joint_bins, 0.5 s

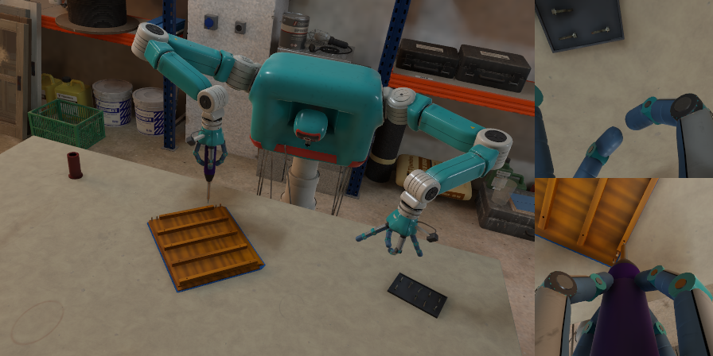R joints 101 82 -98 136 -81 71 49, 329 -279 196, 0 1 -100, -94 -34 0, 29, tips 0 -21 123, 21 0 123, 0 21 122, -21 0 122. L joints 66 71 -70 107 -92 70 62, 465 297 121, 10 -15 -98, 97 22 6, 9, tips 0 11 111, 93 0 112, 0 -11 111, -96 0 109. Torso joints 420. Base. Camera 1486 69 915, -84 -12 -53, -21 97 12

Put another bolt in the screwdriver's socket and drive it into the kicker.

128 128 128 128 128 128 128 29 128 128 128 128 128 128 128 128 128 128 128 128 123 115 121 68 130 140 209 18 128 128 128 130 128 126 128 128 128 128 128 128 128 128 128 128
